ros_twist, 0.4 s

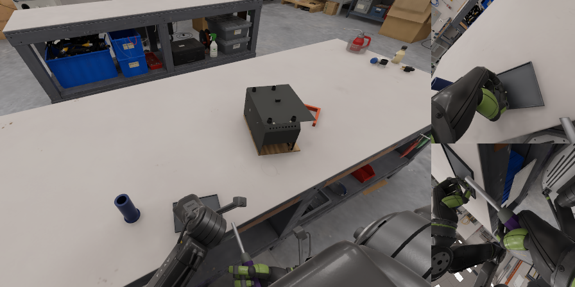R 163 -107 55, 26 88 40, 34 30 -89, 0, tips 35 64 103, 20 39 66, 5 37 67, -9 32 64, -23 34 64. L 358 -101 0, 3 0 -100, -100 -8 -3, 0, tips 18 -40 105, 19 -53 106, 6 -45 63, -10 -43 56, -22 -42 51. Base. Head -26 46. Camera 91 -39 606, 62 -31 -72, -44 -90 0

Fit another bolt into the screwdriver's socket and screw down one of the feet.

right_twist: {linear: {x: 0.001, y: 0.000, z: 0.000}, angular: {x: 0.00, y: 0.00, z: 0.00}}
right_gripper: {position: 0.000}
right_thumb: {thumb_x: 0.000, thumb_y: 0.000, thumb_z: 0.000}
right_index: {index_x: 0.000, index_y: 0.000, index_z: 0.000}
right_middle: {middle_x: 0.000, middle_y: 0.000, middle_z: 0.000}
right_ring: {ring_x: -0.001, ring_y: -0.001, ring_z: -0.002}
right_little: {little_x: 0.000, little_y: 0.000, little_z: 0.000}
left_twist: {linear: {x: 0.003, y: 0.002, z: 0.038}, angular: {x: 0.00, y: 0.00, z: 0.00}}
left_gripper: {position: 0.000}
left_thumb: {thumb_x: -0.001, thumb_y: -0.003, thumb_z: 0.000}
left_index: {index_x: 0.000, index_y: 0.000, index_z: 0.000}
left_middle: {middle_x: 0.000, middle_y: -0.001, middle_z: 0.003}
left_ring: {ring_x: 0.000, ring_y: 0.000, ring_z: 0.000}
left_little: {little_x: -0.001, little_y: 0.001, little_z: 0.004}
cmd_vel: {linear: {x: 0.000, y: 0.000}, angular: {z: 0.000}}
head: {pan: 0.00, tilt: 0.00}
